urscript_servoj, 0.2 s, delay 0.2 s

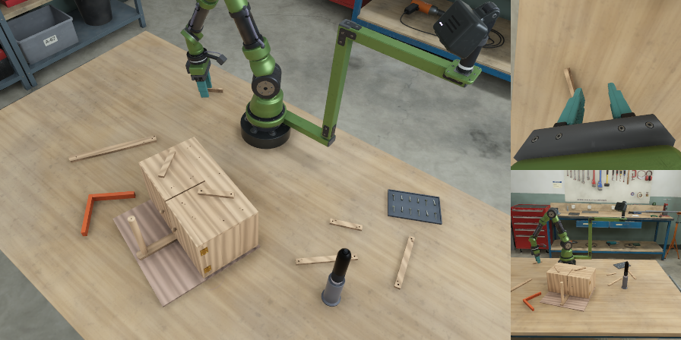R joints 56 16 -33 134 -3 46 -50, 5 -269 808, -6 10 -99, 85 53 1, 44. Camera 813 622 1745, -50 -41 -76, -63 77 0
servoj([0.9821, 0.2809, -0.5749, 2.3303, -0.0536, 0.7962, -0.8657])
rq_move(135)

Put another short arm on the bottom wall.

servoj([1.0858, 0.3437, -0.6254, 2.3632, 0.2360, 0.6182, -1.1721])
